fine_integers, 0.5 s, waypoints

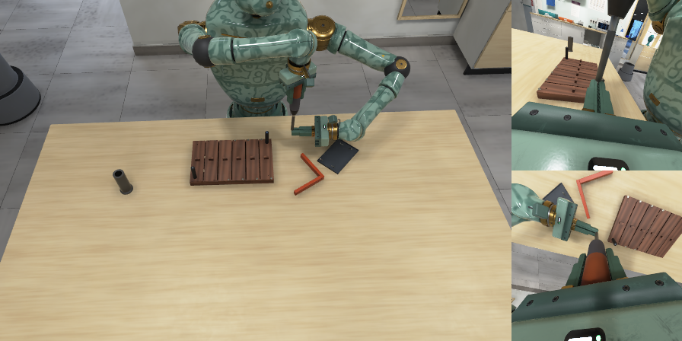R 439 120 297, 0 0 -100, 50 -87 0, 34. L 440 130 125, -9 -99 -9, -100 9 0, 2. Base. Camera 1361 -21 1190, -58 0 -82, 2 100 -1
43917,12024,29719,30322,8146,-4,3400,43994,12985,12502,12046,-13164,11049,217,0,0,0

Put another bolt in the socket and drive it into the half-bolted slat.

43902,12031,29775,30339,8149,14,0,43959,12971,12444,12033,-13167,11067,2017,-8,-2,1
